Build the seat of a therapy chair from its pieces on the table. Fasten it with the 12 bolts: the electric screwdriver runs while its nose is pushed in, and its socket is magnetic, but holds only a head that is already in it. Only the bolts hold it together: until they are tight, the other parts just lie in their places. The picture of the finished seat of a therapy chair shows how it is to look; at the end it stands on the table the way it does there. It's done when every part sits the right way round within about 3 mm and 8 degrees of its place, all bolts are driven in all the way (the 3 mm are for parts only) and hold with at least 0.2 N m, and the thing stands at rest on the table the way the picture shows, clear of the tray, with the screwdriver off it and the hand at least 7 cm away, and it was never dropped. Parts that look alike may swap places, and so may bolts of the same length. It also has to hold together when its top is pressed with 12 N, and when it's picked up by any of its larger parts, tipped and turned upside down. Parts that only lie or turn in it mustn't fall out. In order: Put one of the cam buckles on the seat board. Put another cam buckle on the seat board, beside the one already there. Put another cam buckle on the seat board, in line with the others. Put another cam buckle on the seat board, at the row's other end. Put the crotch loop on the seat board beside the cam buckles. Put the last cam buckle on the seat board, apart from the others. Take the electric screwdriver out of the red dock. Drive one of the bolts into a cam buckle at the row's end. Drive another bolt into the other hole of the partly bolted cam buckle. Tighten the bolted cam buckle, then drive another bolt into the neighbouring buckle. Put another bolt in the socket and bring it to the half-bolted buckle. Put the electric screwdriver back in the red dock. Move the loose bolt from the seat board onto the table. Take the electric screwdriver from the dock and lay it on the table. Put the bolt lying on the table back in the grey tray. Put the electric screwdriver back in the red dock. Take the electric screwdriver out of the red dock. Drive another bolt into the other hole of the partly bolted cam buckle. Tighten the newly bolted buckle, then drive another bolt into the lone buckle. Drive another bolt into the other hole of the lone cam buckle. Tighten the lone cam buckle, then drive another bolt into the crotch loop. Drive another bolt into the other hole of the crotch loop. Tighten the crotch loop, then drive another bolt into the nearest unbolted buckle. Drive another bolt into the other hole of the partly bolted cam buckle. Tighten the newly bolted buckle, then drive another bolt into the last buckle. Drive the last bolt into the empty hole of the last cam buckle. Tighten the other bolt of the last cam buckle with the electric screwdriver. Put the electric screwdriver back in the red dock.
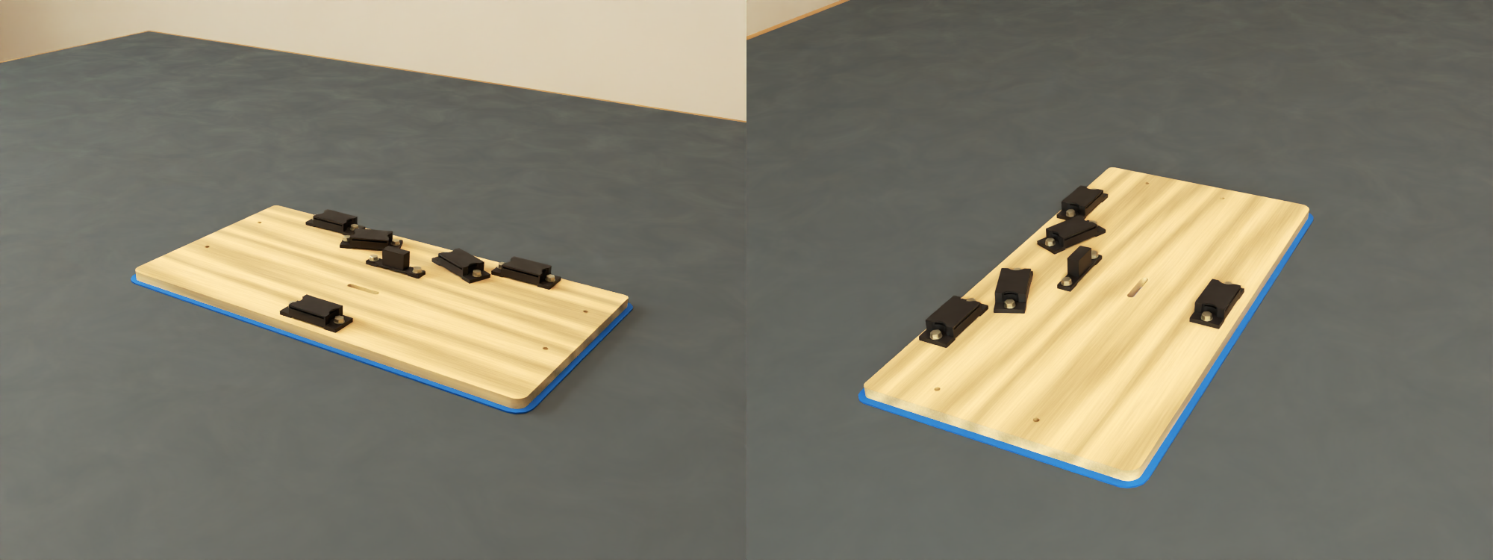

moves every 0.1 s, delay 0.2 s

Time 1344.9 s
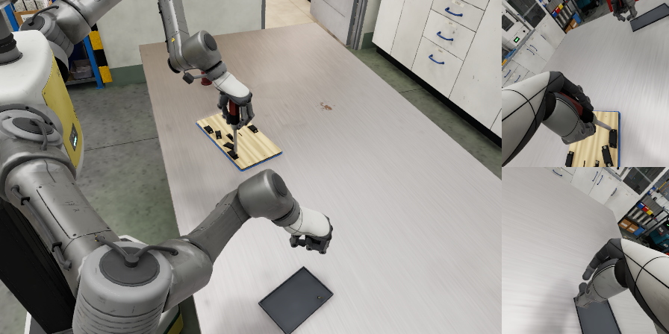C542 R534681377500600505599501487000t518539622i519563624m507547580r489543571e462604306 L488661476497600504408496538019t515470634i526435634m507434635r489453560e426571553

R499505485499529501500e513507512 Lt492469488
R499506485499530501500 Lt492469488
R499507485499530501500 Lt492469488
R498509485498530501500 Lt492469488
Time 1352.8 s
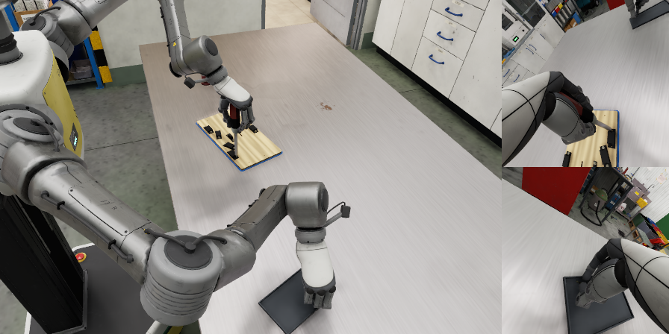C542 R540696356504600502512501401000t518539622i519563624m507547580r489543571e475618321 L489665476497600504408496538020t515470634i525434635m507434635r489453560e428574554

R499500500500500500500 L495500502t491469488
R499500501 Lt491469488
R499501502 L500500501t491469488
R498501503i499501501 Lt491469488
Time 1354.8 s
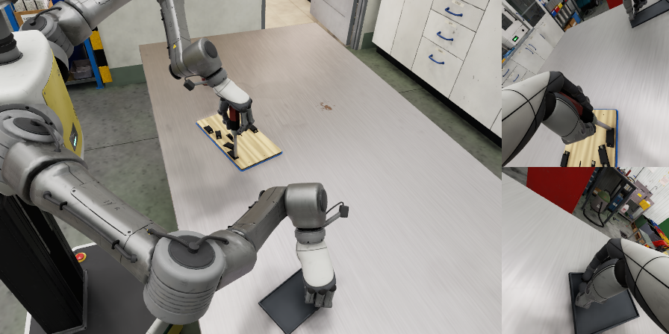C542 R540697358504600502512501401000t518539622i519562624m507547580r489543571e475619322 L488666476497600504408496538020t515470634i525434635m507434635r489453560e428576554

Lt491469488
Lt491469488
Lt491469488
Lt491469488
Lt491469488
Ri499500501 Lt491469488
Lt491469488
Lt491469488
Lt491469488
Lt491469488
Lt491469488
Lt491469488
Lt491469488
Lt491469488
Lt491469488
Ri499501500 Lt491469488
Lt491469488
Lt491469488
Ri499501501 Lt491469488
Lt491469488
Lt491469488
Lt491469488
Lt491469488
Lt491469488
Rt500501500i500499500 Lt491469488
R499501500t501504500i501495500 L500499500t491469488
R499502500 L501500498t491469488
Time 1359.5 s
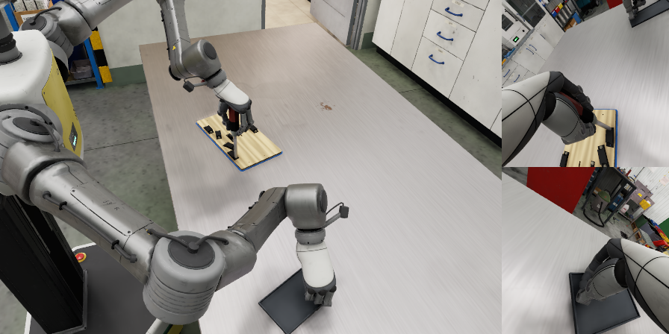C542 R540698357504600502512501401000t519544622i520556623m507548569r489546562e475619322 L488667476498600504408496538019t515470634i526435634m507434635r489453560e428576554

L499504501t491468488
L499505501t491468488
Lt491469488
Lt491469488
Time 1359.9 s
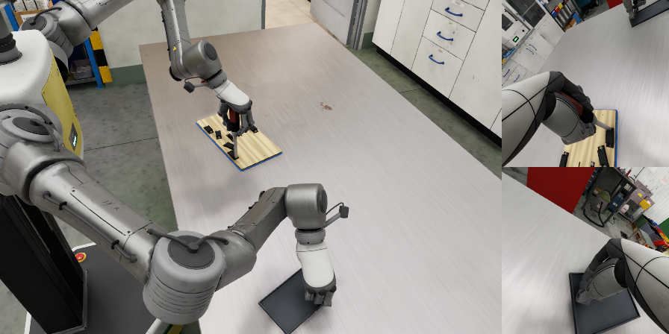C542 R540698357504600502512501401000t519544622i520556623m507548569r489546562e475619322 L489667475498600505408496538019t515470634i526435634m507434635r489453560e429577554

Lt491468488
Lt491468488
Lt491468488
Lt491469488
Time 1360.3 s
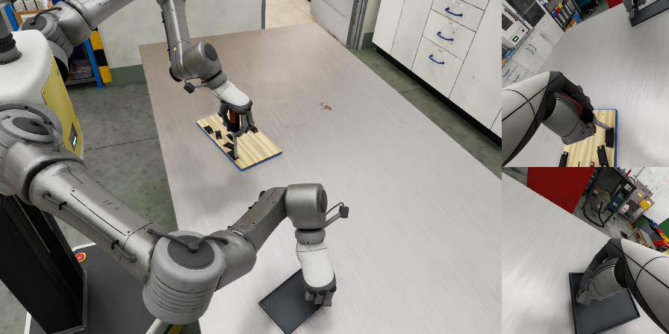C542 R540698357504600502512501401000t519544622i520556623m507548569r489546562e475619322 L489668475498600505408496538019t515470634i526435634m507434635r489453560e429577554

Lt491468488
Lt491468488
Lt491468488
Lt491468488
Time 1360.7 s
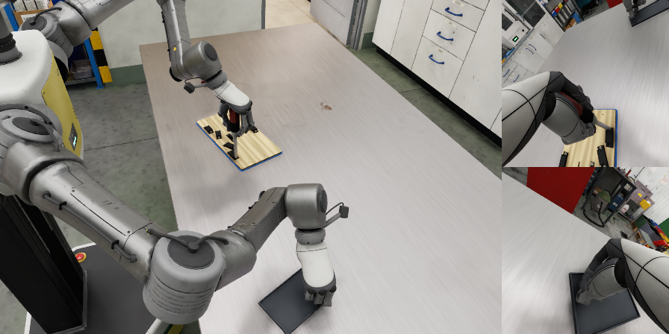C542 R540698357504600502512501401000t519544622i520556623m507548569r489546562e475619322 L489668475498600505408496538019t515470634i526435634m507434635r489453560e429577554

Lt491468488
Lt491468488
L499500501t491468488
L499496501t491468488
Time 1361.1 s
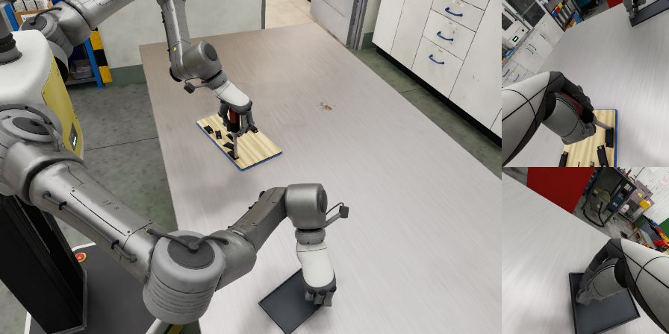C542 R540698357504600502512501401000t519544622i520556623m507548569r489546562e475619322 L489668475498600505408496538019t515470634i526435634m507434635r489453560e429577554

L499487500t491468488
L499478500t491469488e495480496
Rt500504499 L501480499t491469488
L503491499t491469488
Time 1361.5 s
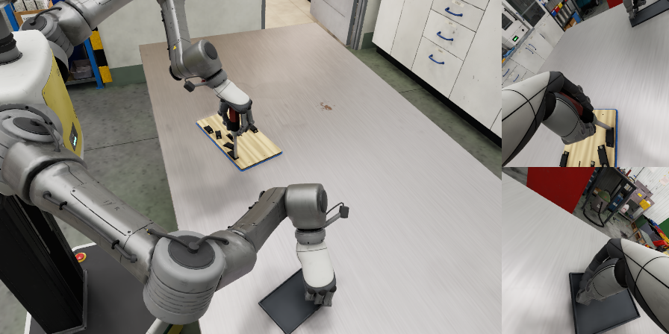C542 R540698358504600502512501401000t519544622i520556623m507548569r489546562e475619322 L489664476497600504408496538019t515470634i526435634m507434635r489453560e427573554

Lt491469488
Lt491469488
Lt491469488
Lt491469488
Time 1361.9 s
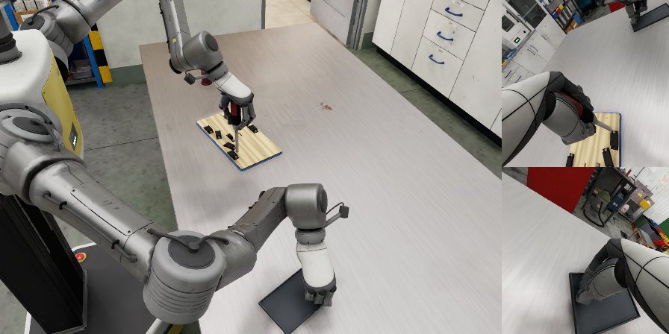C542 R540698358504600502512501401000t519544622i520556623m507548569r489546562e475619322 L490661475498600504408496538020t515470634i526435634m507434635r489453560e427571553

Lt491469488
Lt491469488
Lt491469488
Lt491469488
Lt491469488
Lt491469488
Lt491469488
Lt491469488
Lt491469488
Lt491469488
Lt491469488
Lt491469488
Lt491469488
Lt491469488
Lt491469488
Lt491469488
Lt492469488
Lt492469488
Lt492469488
Lt492469488
Lt492469488
Lt492469488
Lt492469488
Lt492469488
Lt492469488
Lt492469488
Lt492469488i497513495
Lt492469488
Lt492469488
Lt492469488
Lt492469488
Lt492469488
Lt492469488
Lt492469488
Lt492469488
Lt492469488
Lt492469488
Lt492469488m499512494
Lt492469488
Lt492469488
Lt492469488
Lt492469488
Lt492469488
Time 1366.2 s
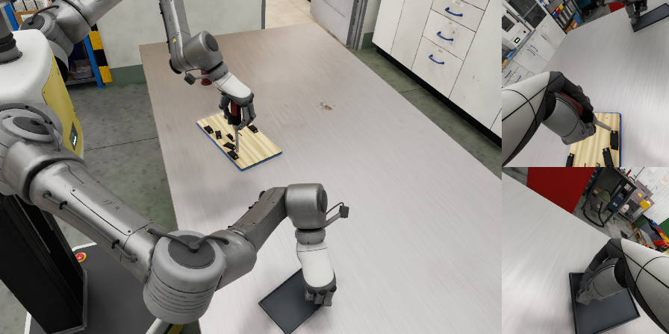C542 R540698358504600502512501401000t519544622i520556623m507548569r489546562e475619322 L490661475498600504408496538020t515470634i526435634m507434634r489453560e427571553

Lt492469488
Lt492469488
Lt492469488
Lt492469488
Lt492469488
Lt492469488
Lt492469488
Lt492469488
R499499501 Lt491469488
R498495501 Lt491469488
R498490502500497501500 Lt491469488
R498484505500492502500 Lt491469488
R498482508501486504500 Lt491469488
R498484511502479507500 Lt491469488
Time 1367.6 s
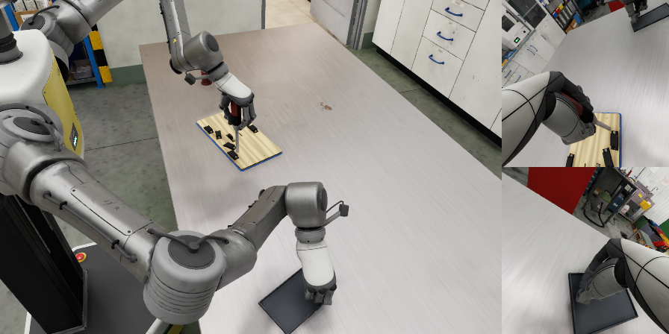C542 R540695358503600502516501401000t519545622i520556623m507548569r489546562e475617321 L490661475498600504408496538020t515470634i526435634m507434634r489453560e427571553

R498487513503475508500 Lt491469488
R498488515504473508500 Lt491469488
R499489515505473509500 Lt491469488
R500490515506473508500e498489497 L499498500t491469488
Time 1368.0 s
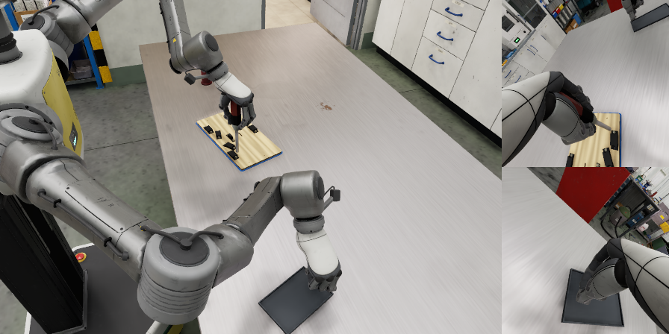C542 R539689363491600504546508412000t519545622i520556623m507548569r489546562e473612318 L490661475498600504408496538020t515470634i526435634m507434634r489453560e427571553

R500491515507473508500 Lt491469488
R500492514507473507500 Lt491469488
R500493514508473507500 Lt491469488
R500492515508473507500 Lt491469488
